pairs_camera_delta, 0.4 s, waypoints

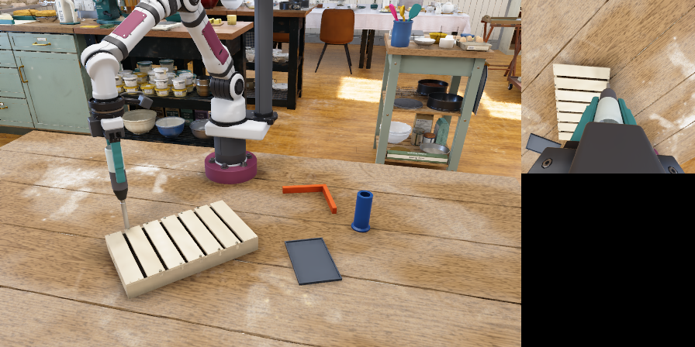R -320 -1 899, -2 89 46, -50 -40 76, 35. Camera 1376, 0 -88 -47

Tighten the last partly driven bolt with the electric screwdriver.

position x=+0 y=+2 z=+1 rotation rx=+0.0 ry=+0.1 rz=-0.2 grip=-34
